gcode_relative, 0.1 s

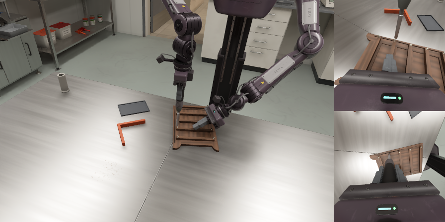R 528 -154 964, 0 -1 -100, -99 -16 1, 31. L 502 -71 795, 40 -72 -57, -87 -49 0, 0. Base. Camera 1320 39 1490, -76 -23 -60, -32 95 4

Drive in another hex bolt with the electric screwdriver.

T1 G91 G1 X0.0 Y0.0 Z-0.3 A0.0 B0.0 C0.0 S0.0
T2 G91 G1 X0.4 Y0.0 Z-0.2
